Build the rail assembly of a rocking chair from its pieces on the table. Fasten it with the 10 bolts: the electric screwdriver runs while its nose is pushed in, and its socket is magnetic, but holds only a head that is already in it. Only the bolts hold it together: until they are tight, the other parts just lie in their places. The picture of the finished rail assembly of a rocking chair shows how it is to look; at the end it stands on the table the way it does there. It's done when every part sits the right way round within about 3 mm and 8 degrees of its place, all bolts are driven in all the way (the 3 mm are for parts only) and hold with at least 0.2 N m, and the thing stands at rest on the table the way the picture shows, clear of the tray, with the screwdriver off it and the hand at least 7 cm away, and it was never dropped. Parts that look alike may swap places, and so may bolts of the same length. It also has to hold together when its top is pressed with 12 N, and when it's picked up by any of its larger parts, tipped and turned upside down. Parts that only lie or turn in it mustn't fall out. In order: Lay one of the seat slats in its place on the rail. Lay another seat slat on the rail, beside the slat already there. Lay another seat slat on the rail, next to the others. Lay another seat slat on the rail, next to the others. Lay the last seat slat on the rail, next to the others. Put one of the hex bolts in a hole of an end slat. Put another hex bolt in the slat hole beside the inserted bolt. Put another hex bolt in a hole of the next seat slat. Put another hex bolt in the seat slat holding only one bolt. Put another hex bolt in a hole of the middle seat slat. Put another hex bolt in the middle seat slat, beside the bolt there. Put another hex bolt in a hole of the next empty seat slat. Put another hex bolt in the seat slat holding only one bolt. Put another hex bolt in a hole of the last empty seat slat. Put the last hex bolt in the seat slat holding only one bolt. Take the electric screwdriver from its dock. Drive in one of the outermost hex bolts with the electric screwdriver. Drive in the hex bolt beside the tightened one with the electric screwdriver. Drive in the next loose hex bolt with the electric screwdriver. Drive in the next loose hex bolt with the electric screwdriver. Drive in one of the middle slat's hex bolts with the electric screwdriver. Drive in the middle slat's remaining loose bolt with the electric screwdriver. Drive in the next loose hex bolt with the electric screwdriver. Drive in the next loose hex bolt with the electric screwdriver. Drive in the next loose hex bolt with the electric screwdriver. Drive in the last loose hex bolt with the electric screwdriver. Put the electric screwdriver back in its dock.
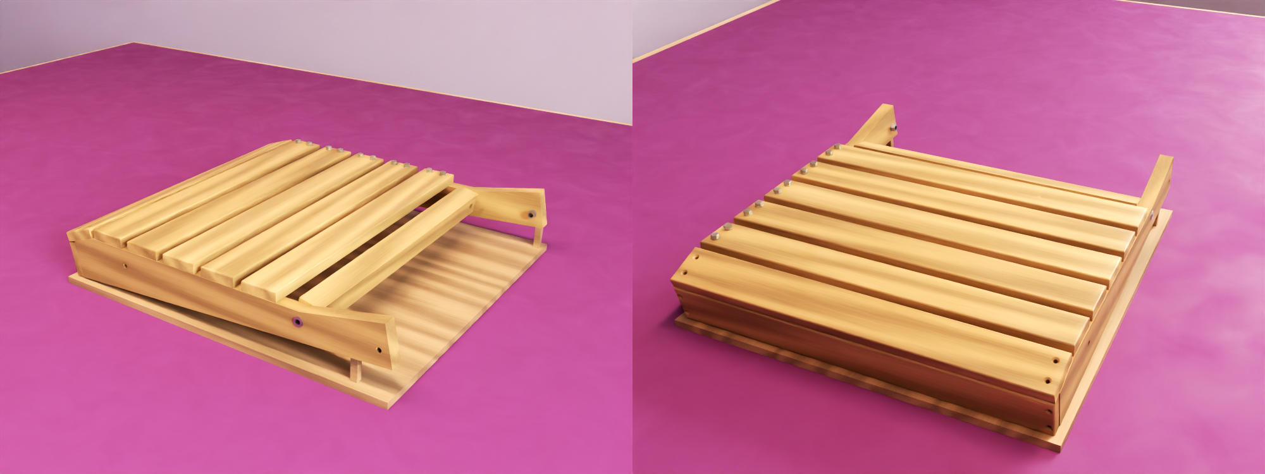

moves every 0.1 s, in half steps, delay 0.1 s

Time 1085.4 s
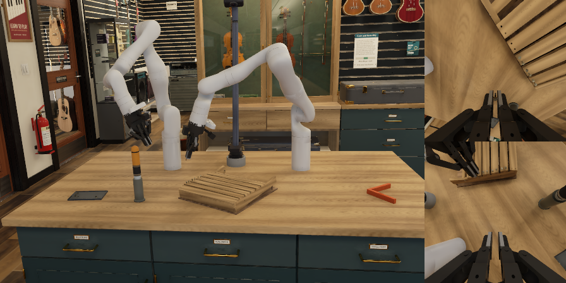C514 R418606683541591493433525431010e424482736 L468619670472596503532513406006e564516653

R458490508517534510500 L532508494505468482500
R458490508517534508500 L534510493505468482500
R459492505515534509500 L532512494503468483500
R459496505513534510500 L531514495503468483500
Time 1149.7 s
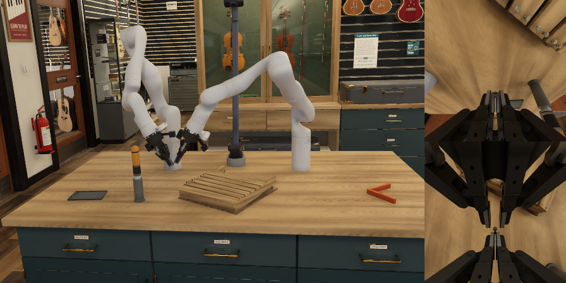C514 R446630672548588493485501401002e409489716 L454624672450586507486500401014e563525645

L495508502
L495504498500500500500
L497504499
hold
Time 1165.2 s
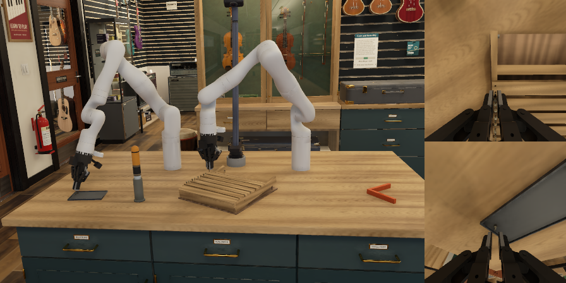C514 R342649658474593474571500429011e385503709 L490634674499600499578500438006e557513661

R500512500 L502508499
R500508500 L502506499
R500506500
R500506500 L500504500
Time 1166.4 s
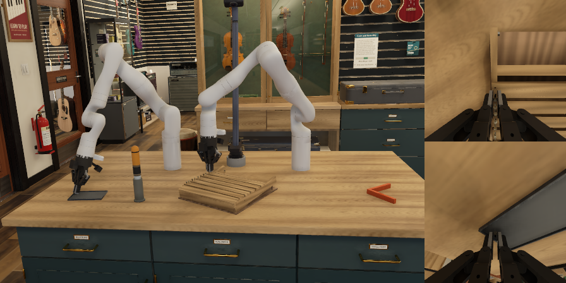C514 R342652658474593474571500429006e384506706 L489637674498600500578501438006e556514660

R500502500500500500497
R502502499 L501502502
R507500497 L500502500
R514498496
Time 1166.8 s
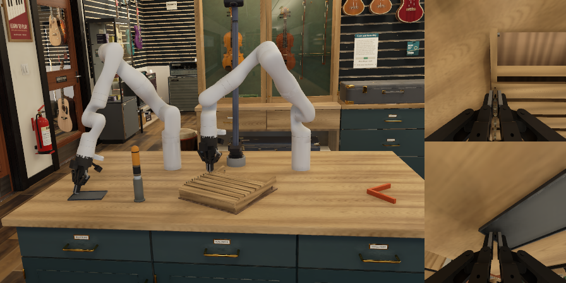C514 R343652658474593474571500429006e384506705 L490637674498600500578501438006e556514660

R517498494 L500502500
R519498494
R516500493
R513502494500500500504
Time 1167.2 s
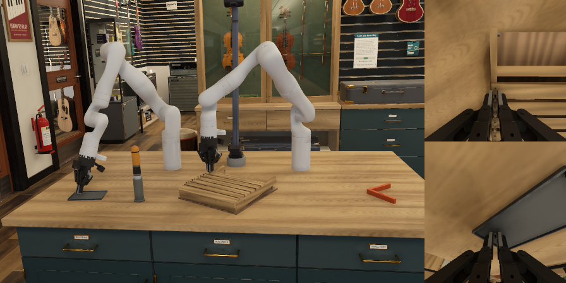C514 R346652657474593474571500429006e387505703 L490637674498600500578501438006e556514660

hold
R504500500
hold
hold
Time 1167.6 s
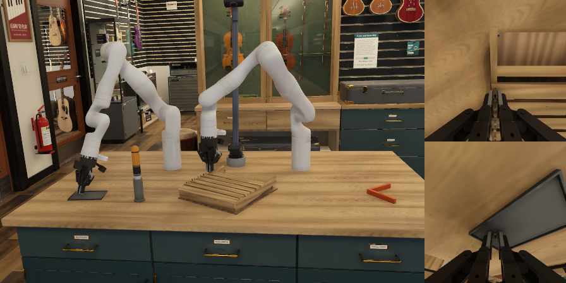C514 R347652656474593474571500429010e388505702 L490637674498600500578501438006e556514660

hold
R497498499
R497490499
R500480500
R500472500
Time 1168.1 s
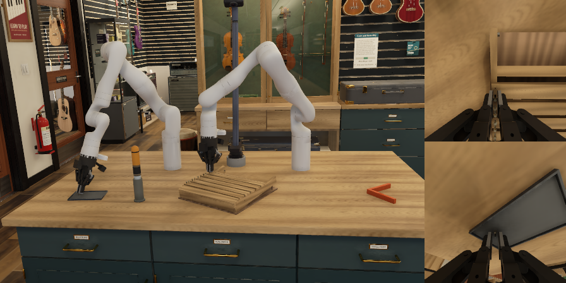C514 R347650656474593474571500429010e389503704 L490637674498600500578501438006e556514660

R500464500502500499503
R498444495
R494432492503500497500
R491444495509500491495
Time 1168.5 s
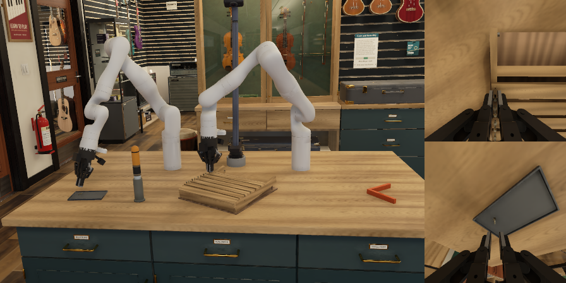C514 R347641656474593474571500430013e391500709 L490637674498600500578501438006e556514660

R494462496514500487500
R495478494516500482500
R495504494519500478500
R498534495522500477500
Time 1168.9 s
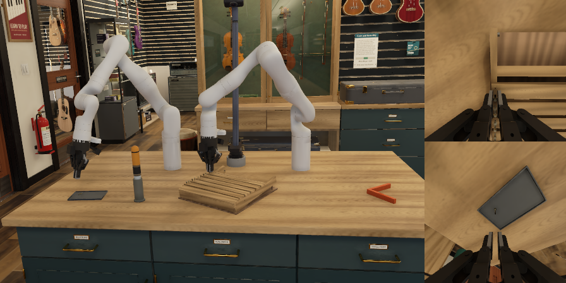C514 R346634655483597484571500429008e388498718 L490637674498600500578501438006e556514660

R500558496522500477500
R499566498520500480500
R500556500514500487500
R501534497507500492500
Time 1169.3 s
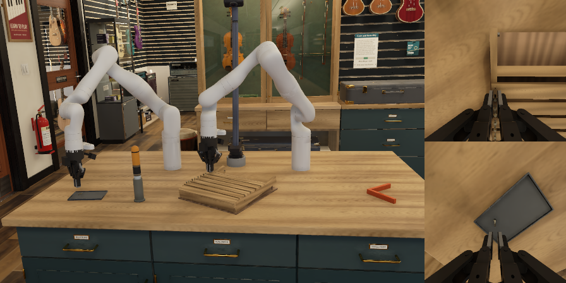C514 R346646654499600499571500429008e374513709 L490637674498600500578501438006e556514660

hold
R498504501502500499500
hold
hold
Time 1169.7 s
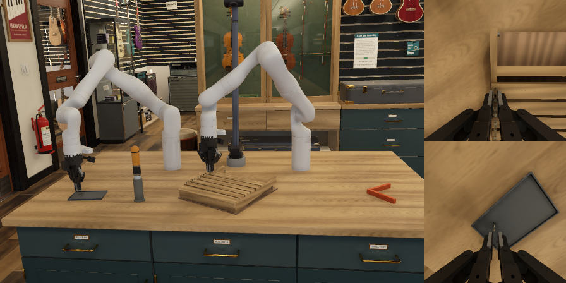C514 R345648654500600501571500430008e372514707 L490637674498600500578501438006e556514660

hold
hold
hold
hold
hold
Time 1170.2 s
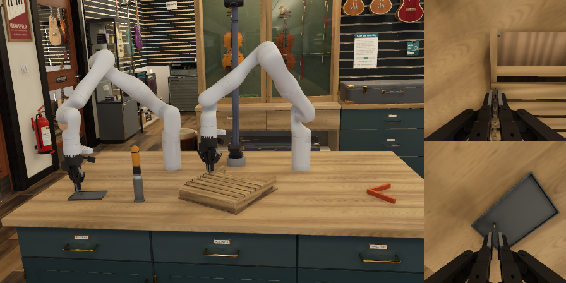C514 R346648654500600501571500430008e372514707 L490637674498600500578501438006e556514660

hold
hold
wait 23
R498508501500498500500e490508507 L500502500
R496516502500496500500 L501504502
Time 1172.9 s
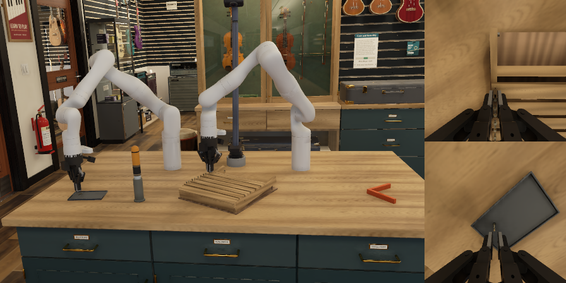C514 R346648654500600501571500430008e372514707 L490637674498600500578501438006e556514660

R496518502500496500500e479516507 L501506502
R499514498498496501500 L501504502500500500514
R498512501 L500502500500500500508
R500510500500498500500
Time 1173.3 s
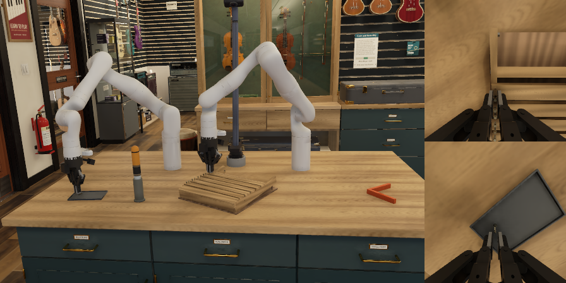C514 R345652654500600500573500432008e369518708 L490638674498600500578501438006e556515660

R499506498
hold
R500504500
R500504500
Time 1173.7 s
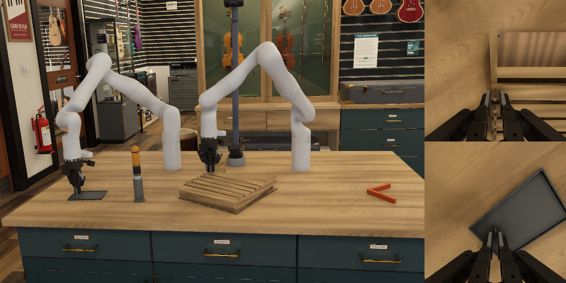C514 R345653654500600500573500432008e368518708 L490638674498600500578501438014e556515660

R501506502 L500498500
R501506502500500500492 L500494500
R500504500 L499486498
L499476498
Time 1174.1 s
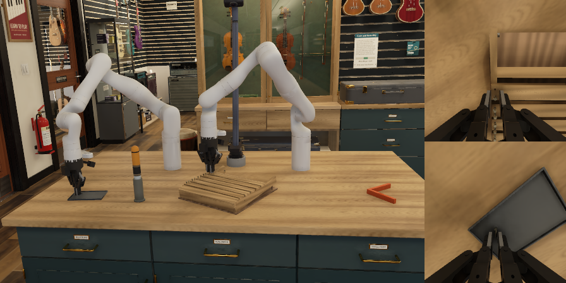C514 R345654654500600500573500432008e368518708 L490638674498600500578501438014e556514660

L497462497500504504500
R500498500 L489452496501510506500
L482458488500520509500
L473472488499530513500
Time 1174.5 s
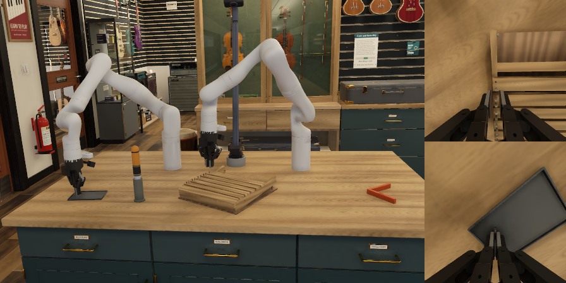C514 R345654654500600501573500432002e368519708 L489630673496600499576503435014e560511661

R500504500 L468482483498532516500
L466484487499534518500
L465484491498534516500
L468482492497532517500
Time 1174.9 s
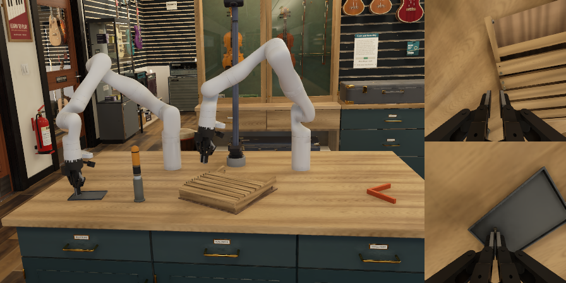C514 R345654654500600500573500432002e368518708 L482625671485599501559510420014e565512657

L465482496495532518500
L466484493495532518500
L463484497495532518500
L466484493493530518500
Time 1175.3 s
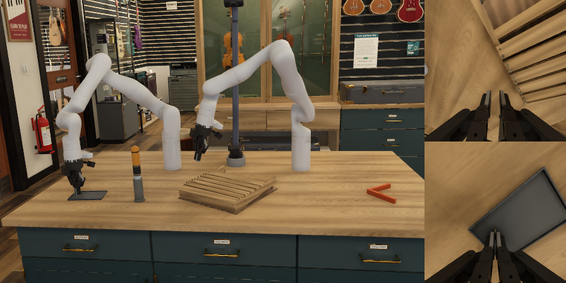C514 R345654654500600500573500432002e368519708 L475621670473596503536513408014e568514653

L467484499490532517500
L468482501490530517500
L465480505490530517500
L466482502488530518500
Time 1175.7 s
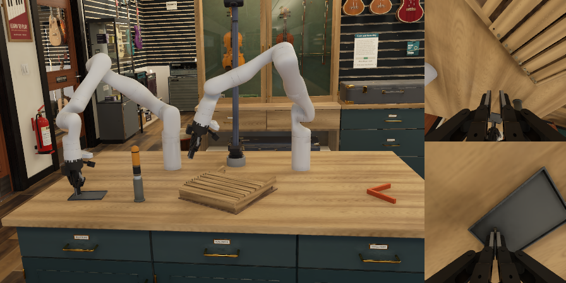C514 R345654654500600500573500432002e368519708 L467617670461592505510510401014e571517649

L467484504488528518500
L469486505490524517500
L478490505492518512500
L488494503494512507500
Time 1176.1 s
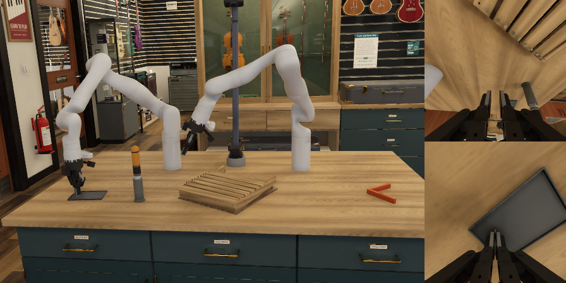C514 R345654654500600500573500432002e368519708 L461614671452588506492503400014e572519647

L494496501
hold
L500500500
hold
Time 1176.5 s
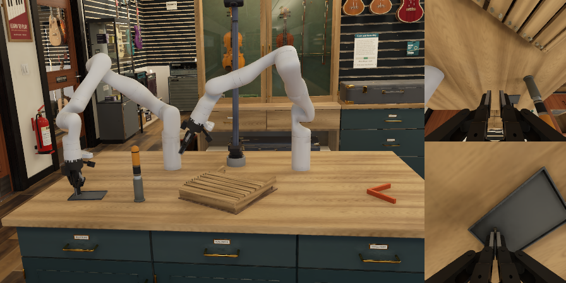C514 R345654654500600500573500432002e368519708 L460613671450586507486500401014e572519646

hold
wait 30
R500500500 L498502501
R500492500 L494508501
R502478499 L487520501
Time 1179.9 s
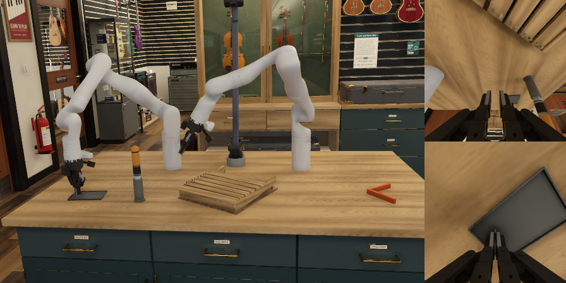C514 R345654654500600501573500432002e368518708 L460613672450586507486500401014e571520646

R506456499499502498500 L483532501
R523444503499508494500 L480538505
R555446510500516485500 L482530504
R588456515500524476500 L487518501
